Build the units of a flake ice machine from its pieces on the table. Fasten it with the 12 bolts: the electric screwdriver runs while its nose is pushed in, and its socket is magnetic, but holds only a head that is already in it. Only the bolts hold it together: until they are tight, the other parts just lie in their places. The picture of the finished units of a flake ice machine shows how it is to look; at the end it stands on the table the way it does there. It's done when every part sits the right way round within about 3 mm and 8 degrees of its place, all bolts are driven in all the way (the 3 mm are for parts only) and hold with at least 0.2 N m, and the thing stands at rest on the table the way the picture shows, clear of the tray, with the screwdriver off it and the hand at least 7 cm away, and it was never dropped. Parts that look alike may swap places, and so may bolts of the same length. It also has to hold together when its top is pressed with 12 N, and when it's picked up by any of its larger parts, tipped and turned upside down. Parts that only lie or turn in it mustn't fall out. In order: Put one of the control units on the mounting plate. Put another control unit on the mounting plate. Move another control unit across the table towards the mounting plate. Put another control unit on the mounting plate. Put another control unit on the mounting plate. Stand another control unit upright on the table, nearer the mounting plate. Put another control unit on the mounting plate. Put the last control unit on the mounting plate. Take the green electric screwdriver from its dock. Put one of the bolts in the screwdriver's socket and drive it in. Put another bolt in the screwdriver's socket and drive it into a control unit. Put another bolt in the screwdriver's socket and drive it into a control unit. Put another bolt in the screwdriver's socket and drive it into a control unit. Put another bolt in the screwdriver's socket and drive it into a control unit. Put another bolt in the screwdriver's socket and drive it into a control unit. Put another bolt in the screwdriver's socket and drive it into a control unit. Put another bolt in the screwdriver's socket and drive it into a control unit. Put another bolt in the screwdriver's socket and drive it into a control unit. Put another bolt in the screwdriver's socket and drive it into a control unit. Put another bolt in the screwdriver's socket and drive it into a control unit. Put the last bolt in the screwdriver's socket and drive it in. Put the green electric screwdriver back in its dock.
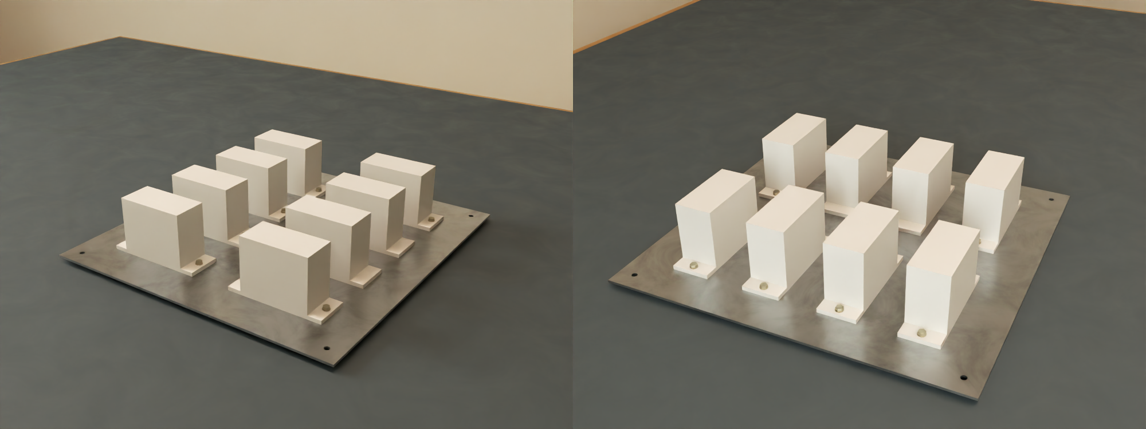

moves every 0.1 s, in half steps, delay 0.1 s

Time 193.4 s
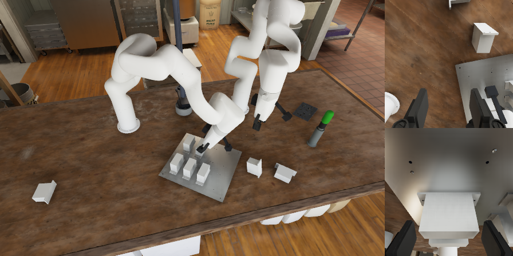C546 R513700418457588520458500409082e453594442 L573665416500600500440500420055e590580519

R439460451501534502500 L499502498
R418486437504544502500 L491514492
R419494434503546500500 L484528482499500498500
R419500438503544500500 L475544468494500492500e482488461
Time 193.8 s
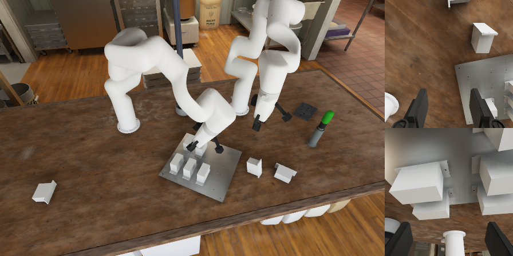C546 R501690409462588529439500421089e443588442 L573666415500600500440500420055e590580518

R415504439504546502500 L471556456488500484500
R416502441503544500500 L475554461483500478500
R413504443503542500500 L481540469478500474500
R410504443501542502500 L486528475475500471500
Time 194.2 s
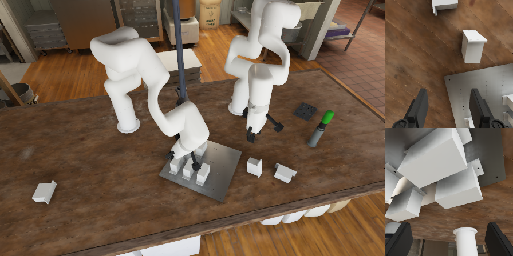C546 R484690396474587541416501445089e436586439 L567677407511599493440501420055e583577508

R410504449501542502500 L487522480475502471500
R410502453502542499500 L491518485475502471500
R408500453502542499500 L492514486477500470500
R403502454503542500500 L493512488477500470500
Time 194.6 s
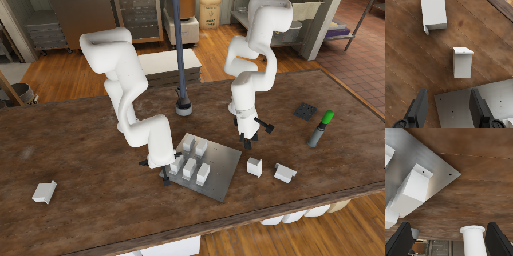C546 R464691384488587548403501474089e429585437 L565682403531592476440500420055e578576505

R401502458503542500500 L495508486477500470500
R404502461500540500500 L497508490478500472500
R403502464500540500500 L497508490478502472500
R406500467502540499500 L498508491477500470500
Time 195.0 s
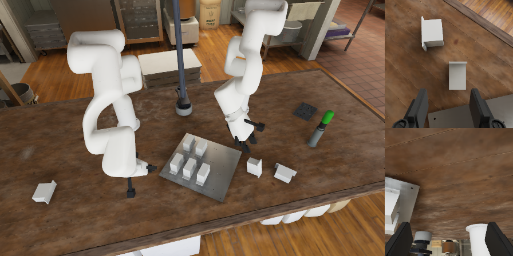C546 R443691374504586551400501506089e423585434 L564684400550578463440500420055e573576500

R401500468503542500500 L494506492477500470500
R400500469500540500500 L493504491478500472500
R398502470500540500500 L494506492478500472500
R399502474502540499500 L495508494480500475500
